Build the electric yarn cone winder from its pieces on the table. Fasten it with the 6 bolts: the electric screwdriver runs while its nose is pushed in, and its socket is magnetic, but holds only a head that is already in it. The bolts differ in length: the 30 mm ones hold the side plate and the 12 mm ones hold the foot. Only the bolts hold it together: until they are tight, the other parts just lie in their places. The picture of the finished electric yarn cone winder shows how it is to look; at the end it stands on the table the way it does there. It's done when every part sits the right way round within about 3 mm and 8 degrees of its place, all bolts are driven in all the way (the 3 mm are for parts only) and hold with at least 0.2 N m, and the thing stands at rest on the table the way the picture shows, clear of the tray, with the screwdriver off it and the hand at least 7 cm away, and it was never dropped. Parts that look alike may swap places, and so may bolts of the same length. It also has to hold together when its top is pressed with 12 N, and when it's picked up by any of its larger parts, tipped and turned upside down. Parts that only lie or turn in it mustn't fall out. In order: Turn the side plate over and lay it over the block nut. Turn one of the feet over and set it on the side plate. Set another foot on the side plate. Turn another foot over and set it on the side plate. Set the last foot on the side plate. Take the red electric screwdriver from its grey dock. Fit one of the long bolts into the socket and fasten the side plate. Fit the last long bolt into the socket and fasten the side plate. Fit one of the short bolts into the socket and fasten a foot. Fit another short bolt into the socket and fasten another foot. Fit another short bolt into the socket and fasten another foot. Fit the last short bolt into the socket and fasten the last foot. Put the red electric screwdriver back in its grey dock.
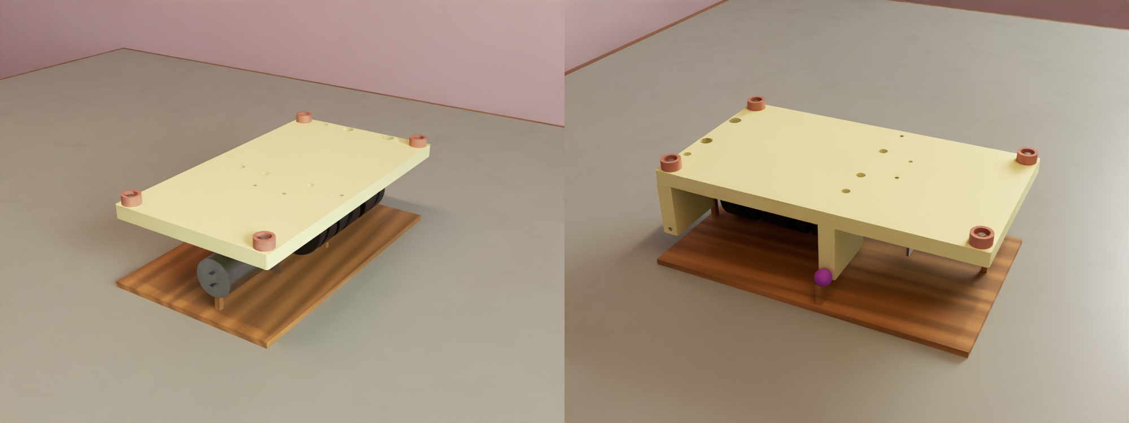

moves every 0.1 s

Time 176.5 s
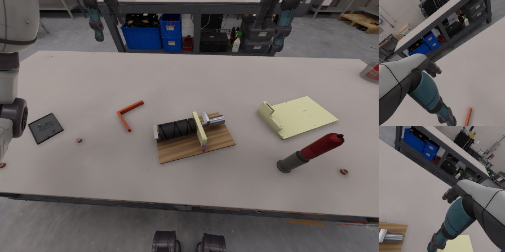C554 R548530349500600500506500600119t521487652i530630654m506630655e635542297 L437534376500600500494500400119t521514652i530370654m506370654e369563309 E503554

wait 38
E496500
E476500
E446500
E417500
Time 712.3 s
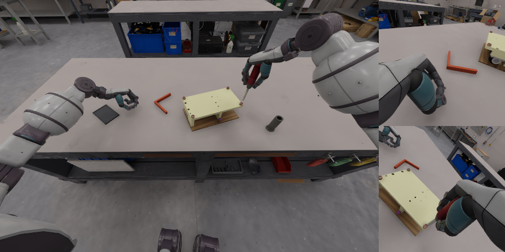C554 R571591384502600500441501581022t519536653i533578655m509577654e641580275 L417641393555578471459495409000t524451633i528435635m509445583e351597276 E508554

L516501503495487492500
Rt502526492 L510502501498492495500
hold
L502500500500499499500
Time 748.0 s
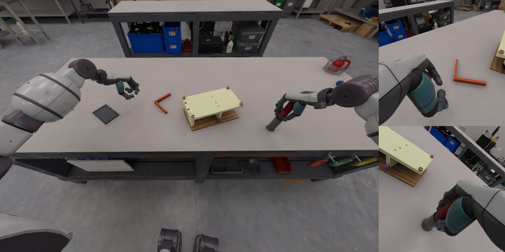C554 R615621358501600497475503597022t520536653i534578655m509578654e662570228 L418625401538590480467494406004t525459633i526424636m509446593e349588281 E508554

R499504499
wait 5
Rt503520494i498489497m500495498
R498501499t503515496i498491498m500497499
Rt502512497i499493498m500498499
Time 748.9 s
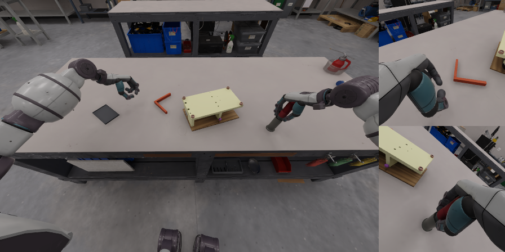C554 R615621359501600497475503597022t520536653i534578655m509578654e662570228 L418626401538590480467494406004t525459633i526424636m509446593e349588281 E508554

Rt502509498i499494499m500499500
Rt502508498i499495498
Rt503506499i499496499m500499500
Rt503505499
Ri499496499
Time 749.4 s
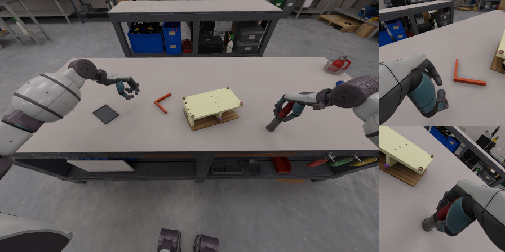C554 R615621359501600497475503597024t520535653i534578655m509579654e662570228 L418626401538590480467493406004t525459633i526424636m509446593e349588281 E508554

Rt502505499m500499500
Rt502504499i499497499m500500499
Rm500501500
hold
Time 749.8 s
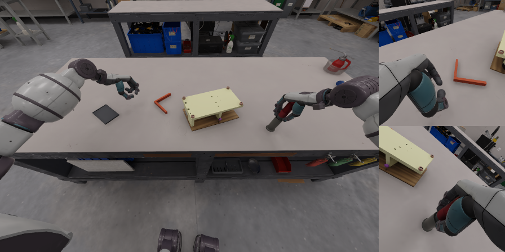C554 R615621359501600497475503597024t520534653i534579655m509579654e662570228 L418626401538590480467494406004t525459633i526424636m509446593e349588281 E508554

R499501499t501502500i500498500m500500501
Rt500501500i500499500m500499500
Rt500499500i500501500
Rm500500499
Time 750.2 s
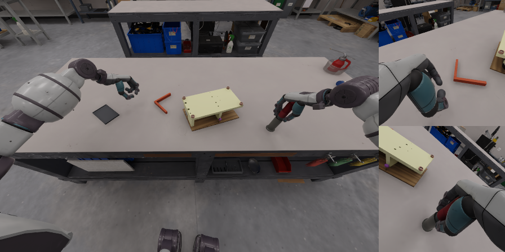C554 R615621359501600497475503597026t519533653i534579655m509580654e662570229 L418625401538590480467494406004t525459633i526424636m509446593e349588281 E508554

Rt500499500i500501500m500501500
Rt500499500i500501500m500502500
Rt500496500i500505500m500505500
Rt501493500i500511499m500509500
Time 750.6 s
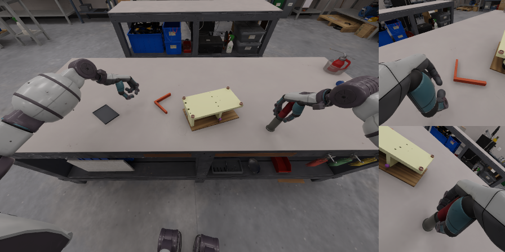C554 R615621358501600497475503597032t519531653i534583655m509584654e662570229 L418625401538590480467494406004t525459633i526424636m509446593e349588281 E508554

Rt502491500i500512500m500512500
Rt502490500i500511500m500511500
Rt501494500i500506500m500506500
hold
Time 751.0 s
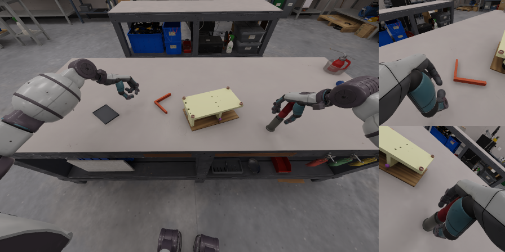C554 R615621358501600497475503597054t521521653i534595655m509595654e662570229 L418625401538590480467494406004t525459633i526424636m509446593e349588281 E508554

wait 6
R500498500
R500493500
R499483500
R498468501
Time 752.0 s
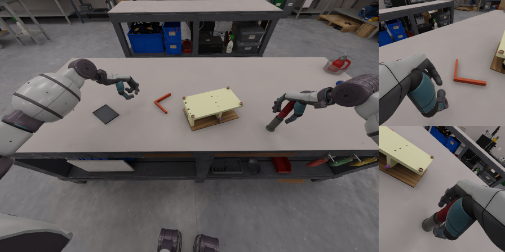C554 R614619358501600497475503597054t521521653i534595655m509595654e662569229 L418625401538590480467493406004t525459633i526424636m509446593e349588281 E508554

R498455501e502487507
R498446501
R498444500
R501448500
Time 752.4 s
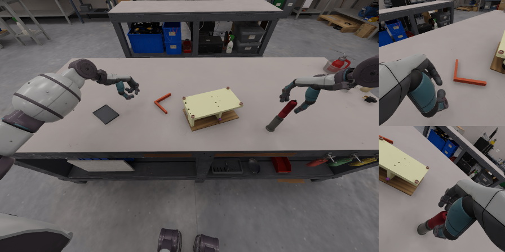C554 R614599359501600497475503597054t521521653i534595655m509595654e663565232 L418626401538590480467494406004t525459633i526424636m509446593e349588282 E508554

R503457500
R502470500
R500482500
R500492500
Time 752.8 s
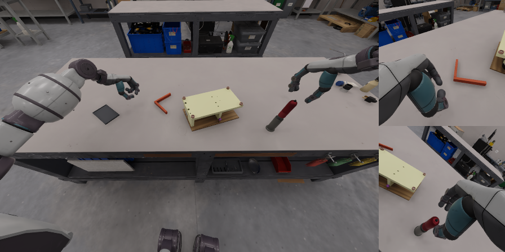C554 R614585359501600497475503597054t521521653i534595655m509595654e663562235 L418626401538590480467494406004t525459633i526424636m509446593e349588281 E508554

hold
hold
R500500500
hold
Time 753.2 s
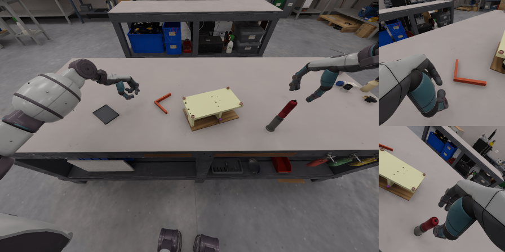C554 R614585359501600497475503597054t521521653i534595655m509595654e663562235 L418626401538590480467494406004t525459633i526424636m509446593e349588281 E508554

hold
hold
hold
hold
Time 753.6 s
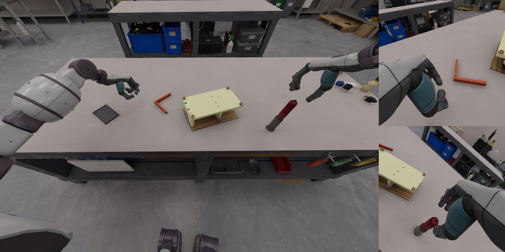C554 R614585359501600497475503597054t521521653i534595655m509595654e663562235 L418626401538590480467494406004t525459633i526424636m509446593e349588281 E508554

done
